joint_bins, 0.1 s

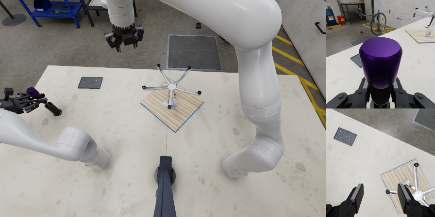R joints 48 35 -30 46 30 87 138, 426 179 1171, 31 15 -94, 43 -90 -1, 58. L joints -83 56 1 87 -47 94 152, 319 663 916, 66 -65 -38, -70 -71 0, 30. Camera -93 4 1570, 51 3 -86, 6 -100 0

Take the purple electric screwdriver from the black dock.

128 128 128 128 128 128 128 173 129 121 127 129 129 131 124 0
